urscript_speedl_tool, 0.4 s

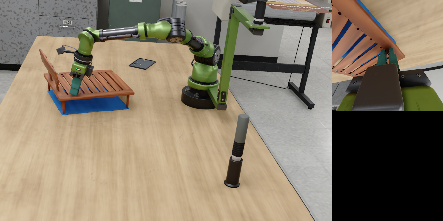R -283 657 1610, -22 98 2, -6 1 -100, 11. Camera 748, 4 40 92, 100 -10 0

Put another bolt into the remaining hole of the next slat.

speedl(in_tool([-0.003, -0.049, -0.065, 0.03, 0.07, 0.12]), a=5)
rq_move(225)
